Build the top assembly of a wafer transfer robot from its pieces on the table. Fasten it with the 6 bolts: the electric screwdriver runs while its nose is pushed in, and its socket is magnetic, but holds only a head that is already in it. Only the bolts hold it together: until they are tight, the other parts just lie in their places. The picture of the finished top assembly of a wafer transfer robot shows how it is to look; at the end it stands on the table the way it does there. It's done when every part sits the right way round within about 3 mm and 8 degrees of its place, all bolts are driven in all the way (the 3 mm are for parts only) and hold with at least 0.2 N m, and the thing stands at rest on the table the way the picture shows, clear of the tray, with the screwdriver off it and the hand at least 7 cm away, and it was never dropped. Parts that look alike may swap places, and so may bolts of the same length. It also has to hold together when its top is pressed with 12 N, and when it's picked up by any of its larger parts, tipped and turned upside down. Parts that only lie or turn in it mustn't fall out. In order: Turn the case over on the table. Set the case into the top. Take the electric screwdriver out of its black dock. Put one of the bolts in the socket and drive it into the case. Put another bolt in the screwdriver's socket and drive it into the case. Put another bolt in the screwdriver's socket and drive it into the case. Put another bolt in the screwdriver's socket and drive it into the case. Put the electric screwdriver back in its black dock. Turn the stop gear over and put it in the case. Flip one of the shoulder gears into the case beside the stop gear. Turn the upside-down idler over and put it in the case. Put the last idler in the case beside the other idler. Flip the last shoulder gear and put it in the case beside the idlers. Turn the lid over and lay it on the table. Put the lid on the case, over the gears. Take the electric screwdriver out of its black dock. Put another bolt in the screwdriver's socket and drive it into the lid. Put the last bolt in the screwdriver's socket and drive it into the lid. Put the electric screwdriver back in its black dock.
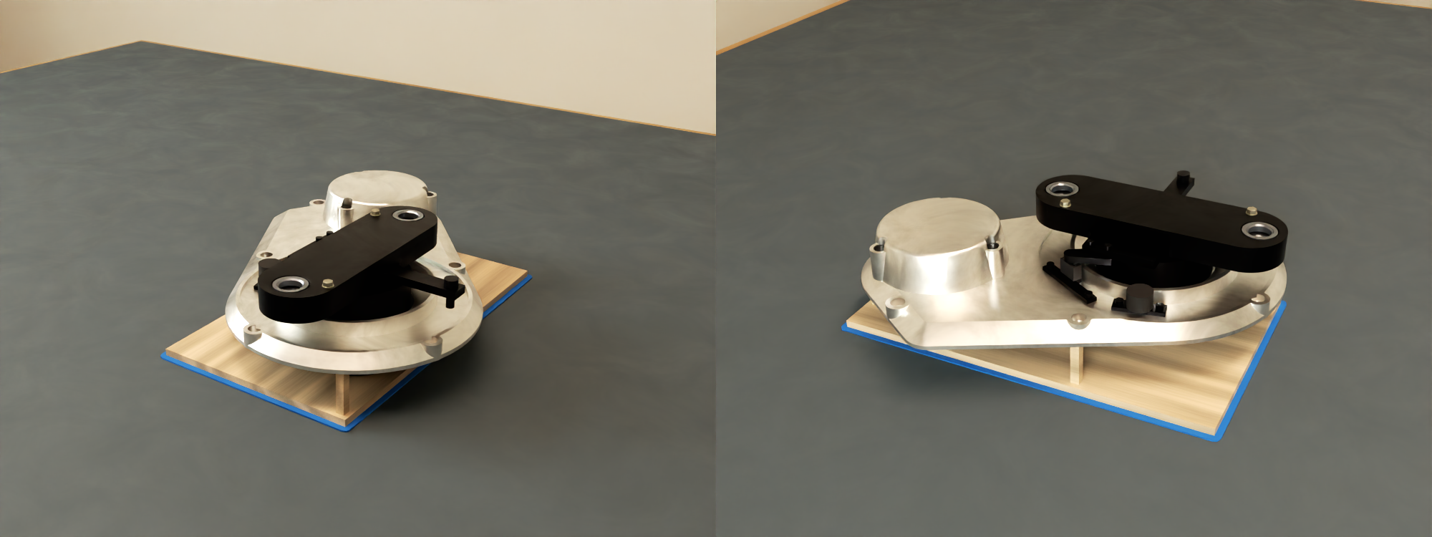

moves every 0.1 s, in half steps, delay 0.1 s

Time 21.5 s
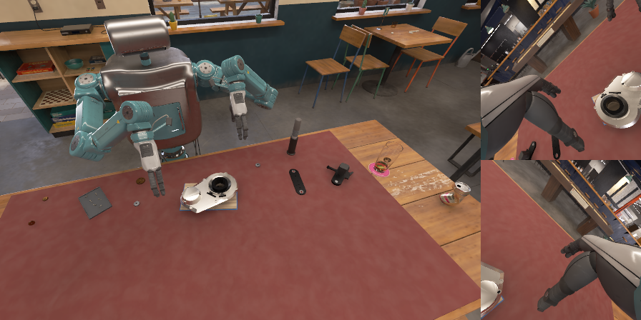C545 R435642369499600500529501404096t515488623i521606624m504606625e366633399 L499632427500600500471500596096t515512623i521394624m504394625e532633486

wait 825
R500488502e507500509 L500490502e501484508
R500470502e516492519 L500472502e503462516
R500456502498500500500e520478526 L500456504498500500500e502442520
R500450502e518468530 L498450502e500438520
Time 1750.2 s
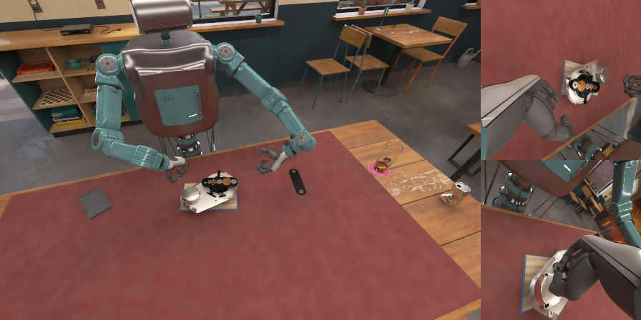C545 R440678401508599493560501580011t517529607i518565608m507545563e368646422 L519673423410518540505414550021t517478606i517428608m506456574e541636484

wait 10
L500496500
L500484500
L500470500
L500464500
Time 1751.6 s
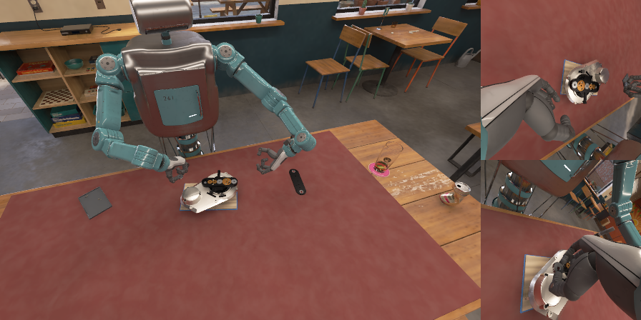C545 R440678401508599493560501580011t517529607i518565608m507545563e368646422 L519671423410518540505414550021t517478606i517428608m506456574e541635484

L500468498
L502482498
hold
hold
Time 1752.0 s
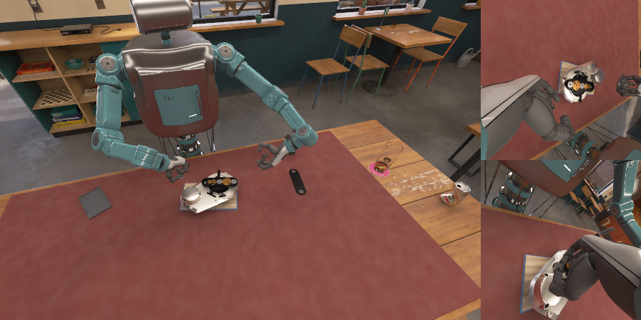C545 R440678401508599493560501580011t517529607i518565608m507545563e368646422 L519665422410518540505414550021t517478606i517428608m506456574e543634485

hold
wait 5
B500503500
B500515500
B500531500
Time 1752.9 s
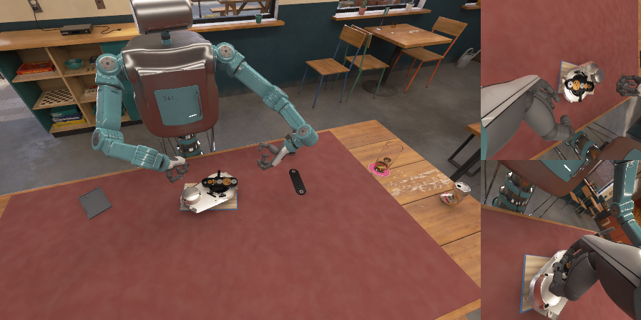C545 R440678401509599493560501580011t517529607i518565608m507545563e369646422 L519665422410518540505414550021t517478606i517428608m506456574e543634485

L506502503 B499543501
B499547501
B499543501
B500532500
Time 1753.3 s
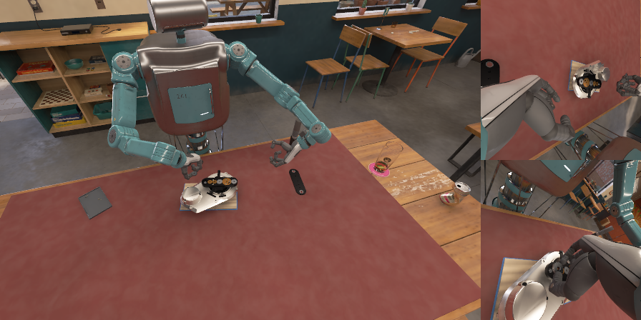C545 R456678406508599493560501580011t517529607i518565608m507545563e385646427 L536665428410518540505414550021t517478606i517428608m506456574e559634490

B500515500
Rt501506497
hold
hold
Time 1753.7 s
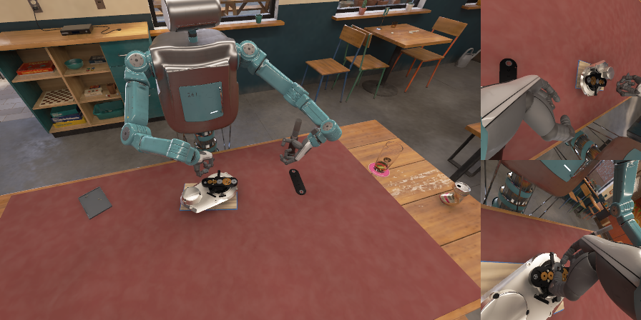C545 R465678408508599493560501580011t517529607i518565608m507545563e393646430 L544665431410518540505414550021t517478606i517428608m506456574e567634493

hold
hold
hold
hold
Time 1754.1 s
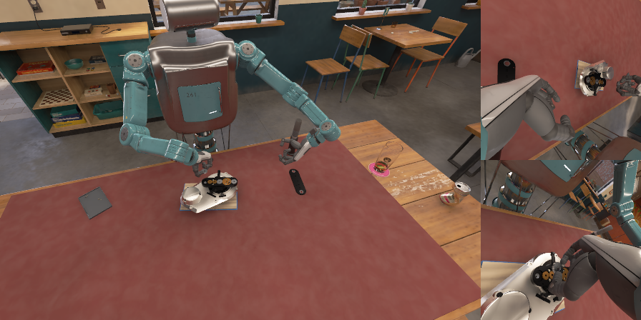C545 R464678408508599493560501580011t518529606i518565608m507545563e393646429 L544665430410518540505414550021t517478606i517428608m506456574e567634493

hold
hold
hold
hold
hold
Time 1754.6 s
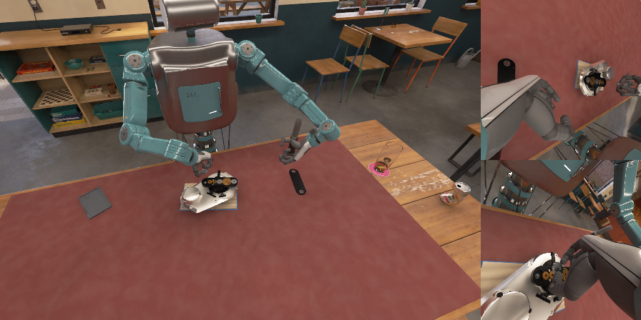C545 R464678408508599493560501580011t518529606i518565608m507545563e393646430 L544665430410518540505414550021t517478606i517428608m506456574e567634493

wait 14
R500504500
R498518498
R496532498
R494546497
R494552497
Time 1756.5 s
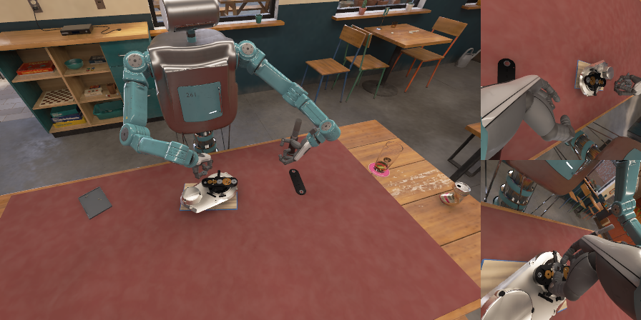C545 R464681408508599493560501580011t518529606i518565608m507545563e393647430 L544665430410518540505414550021t517478606i517428608m506456574e567634493

R496546500
R500534500
R500518500
hold
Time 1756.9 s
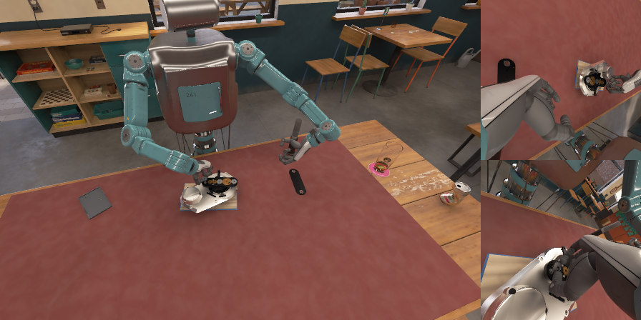C545 R463691408508599493560501580011t518529606i518565608m507545563e392649432 L544665430410518540505414550021t517478606i517428608m506456574e567634493

hold
hold
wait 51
R500506500504502500500
R500512500508504503500
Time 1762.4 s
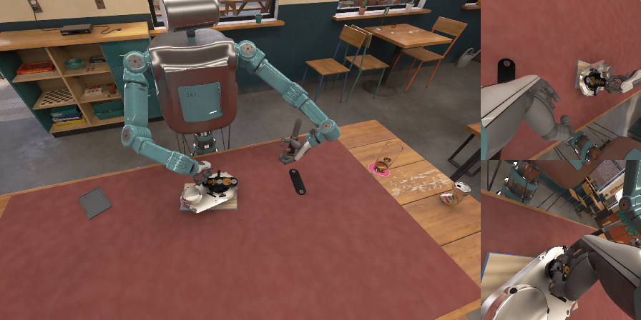C545 R463691408509599493560501580011t518529606i518565608m507545563e392649433 L544665430410518540505414550021t517478606i517428608m506456574e567634493

R500512500508504503500
R500506500504502502500
hold
hold
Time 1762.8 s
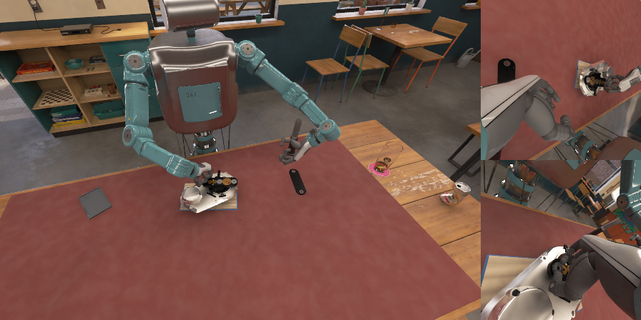C545 R463693408507600497562498579011t518529606i518565608m507545563e394649433 L544665430410518540505414550021t517478606i517428608m506456574e567634493

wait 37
R500500498
R498500498
R498500498
hold
